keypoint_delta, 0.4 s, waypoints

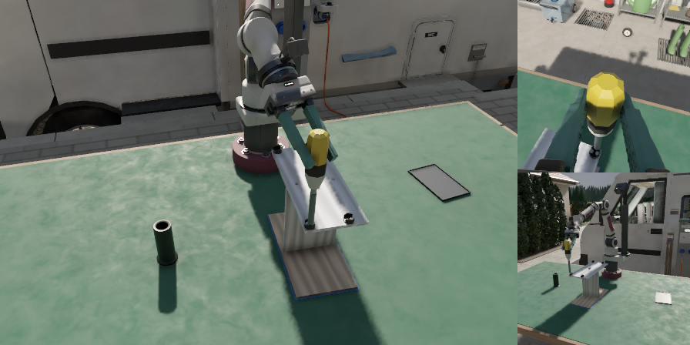R 96 387 586, 40 53 -74, -88 1 -47, 33. Camera 745, 0 58 81, 100 0 0

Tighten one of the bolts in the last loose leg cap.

R498501503471500484529499515
